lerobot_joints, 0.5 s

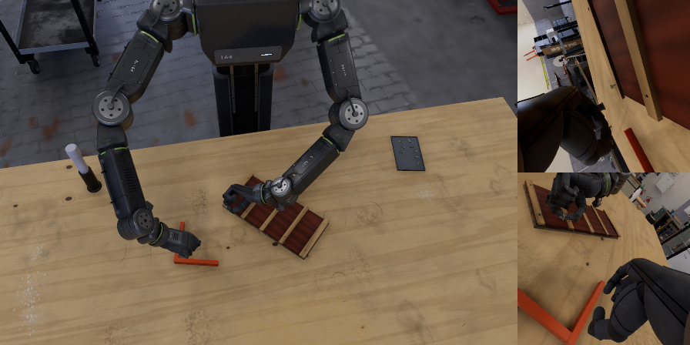R joints 71 36 -100 50 133 -57 -89, 585 -225 82, -1 0 -100, 12 99 0, 12, tips 14 22 90, 14 56 92, 5 36 62, -8 34 55, -18 33 50. L joints 48 18 -82 69 -52 46 9, 459 -104 63, 41 -79 -45, 90 42 8, 0, tips 15 -33 90, 16 -43 92, 6 -36 59, -8 -34 52, -18 -33 47. Torso joints 774. Base. Camera 1080 -76 1200, -55 7 -84, 11 99 1
{"right_j1.pos": 71.4, "right_j2.pos": 35.5, "right_j3.pos": -99.5, "right_j4.pos": 49.7, "right_j5.pos": 133.0, "right_j6.pos": -57.0, "right_j7.pos": -89.2, "right_grip.pos": 15, "right_thumb_x.pos": 13.9, "right_thumb_y.pos": 22.1, "right_thumb_z.pos": 90.3, "right_index_x.pos": 14.3, "right_index_y.pos": 56.5, "right_index_z.pos": 91.6, "right_middle_x.pos": 5.4, "right_middle_y.pos": 36.4, "right_middle_z.pos": 62.3, "right_ring_x.pos": -8.3, "right_ring_y.pos": 33.6, "right_ring_z.pos": 55.4, "right_little_x.pos": -17.9, "right_little_y.pos": 32.9, "right_little_z.pos": 50.3, "left_j1.pos": 47.8, "left_j2.pos": 17.6, "left_j3.pos": -82.0, "left_j4.pos": 68.6, "left_j5.pos": -51.7, "left_j6.pos": 45.6, "left_j7.pos": 9.5, "left_grip.pos": 0, "left_thumb_x.pos": 15.3, "left_thumb_y.pos": -32.8, "left_thumb_z.pos": 90.2, "left_index_x.pos": 15.9, "left_index_y.pos": -43.4, "left_index_z.pos": 91.7, "left_middle_x.pos": 5.6, "left_middle_y.pos": -36.2, "left_middle_z.pos": 59.1, "left_ring_x.pos": -8.0, "left_ring_y.pos": -33.9, "left_ring_z.pos": 52.3, "left_little_x.pos": -17.8, "left_little_y.pos": -33.3, "left_little_z.pos": 47.5, "t1.pos": 773.8, "forward.pos": 0.0, "left.pos": 0.0, "turn_left.pos": 0.0}

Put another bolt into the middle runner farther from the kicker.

{"right_j1.pos": 71.2, "right_j2.pos": 35.3, "right_j3.pos": -99.4, "right_j4.pos": 49.0, "right_j5.pos": 133.1, "right_j6.pos": -57.3, "right_j7.pos": -89.6, "right_grip.pos": 15, "right_thumb_x.pos": 13.8, "right_thumb_y.pos": 21.8, "right_thumb_z.pos": 90.1, "right_index_x.pos": 14.9, "right_index_y.pos": 57.3, "right_index_z.pos": 91.6, "right_middle_x.pos": 5.4, "right_middle_y.pos": 36.4, "right_middle_z.pos": 62.4, "right_ring_x.pos": -8.3, "right_ring_y.pos": 33.6, "right_ring_z.pos": 55.4, "right_little_x.pos": -17.8, "right_little_y.pos": 32.9, "right_little_z.pos": 50.3, "left_j1.pos": 47.9, "left_j2.pos": 17.3, "left_j3.pos": -82.0, "left_j4.pos": 68.1, "left_j5.pos": -51.6, "left_j6.pos": 45.8, "left_j7.pos": 9.4, "left_grip.pos": 0, "left_thumb_x.pos": 15.4, "left_thumb_y.pos": -33.7, "left_thumb_z.pos": 89.2, "left_index_x.pos": 16.2, "left_index_y.pos": -42.3, "left_index_z.pos": 90.7, "left_middle_x.pos": 5.5, "left_middle_y.pos": -36.4, "left_middle_z.pos": 58.5, "left_ring_x.pos": -8.0, "left_ring_y.pos": -33.9, "left_ring_z.pos": 52.3, "left_little_x.pos": -17.6, "left_little_y.pos": -33.3, "left_little_z.pos": 46.7, "t1.pos": 773.8, "forward.pos": -7.4, "left.pos": 32.1, "turn_left.pos": 4.8}
